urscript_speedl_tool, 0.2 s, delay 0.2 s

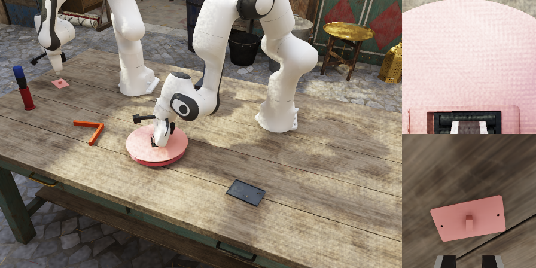R -708 766 1570, 0 100 0, -48 -1 88, 22. L -163 794 1053, -37 93 -7, -17 0 98, 0. Camera 1603, 1 59 81, 100 -2 0

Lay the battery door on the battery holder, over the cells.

speedl(in_tool([-0.006, 0.002, 0.086, 0.00, 0.00, 0.00]), a=5) # right
rq_move(179) # right
speedl(in_tool([0.000, 0.000, 0.000, 0.00, 0.00, 0.00]), a=5) # left
rq_move(255) # left
